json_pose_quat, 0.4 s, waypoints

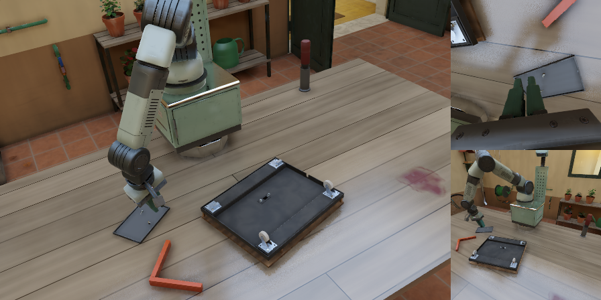R 310 -276 82, -23 20 -95, 24 -94 -26, 10. Camera 1191 -469 869, -73 35 -58, 48 87 -9
{"arm": {"position": [0.310, -0.276, 0.082], "rotation": [0.117, -0.979, -0.136, 0.100], "gripper": 0.010}}

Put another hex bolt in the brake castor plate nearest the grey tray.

{"arm": {"position": [0.294, -0.302, 0.071], "rotation": [0.007, -0.981, -0.003, 0.194]}}
